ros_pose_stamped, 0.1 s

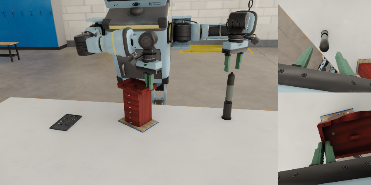R 440 119 206, 0 0 -100, -52 -86 0, 7. L 308 486 263, 0 0 -100, 64 -77 0, 62. Base. Camera 1378 272 575, -90 -19 -38, -20 98 -4
right_pose: {position: {x: 0.4400, y: 0.1188, z: 0.2062}, orientation: {x: -0.963, y: 0.268, z: 0.000, w: 0.002}}
right_gripper: {position: 0.0071}
left_pose: {position: {x: 0.3075, y: 0.4858, z: 0.2628}, orientation: {x: 0.940, y: 0.342, z: 0.001, w: 0.001}}
left_gripper: {position: 0.0616}
base: {forward: 0.0000, left: 0.0000, turn_left: 0.000}

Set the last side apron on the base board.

right_pose: {position: {x: 0.4400, y: 0.1188, z: 0.2022}, orientation: {x: -0.963, y: 0.268, z: 0.001, w: -0.002}}
right_gripper: {position: 0.0211}
left_pose: {position: {x: 0.3079, y: 0.4859, z: 0.2625}, orientation: {x: 0.940, y: 0.342, z: 0.001, w: 0.001}}
base: {forward: -0.0001, left: 0.0000, turn_left: 0.000}
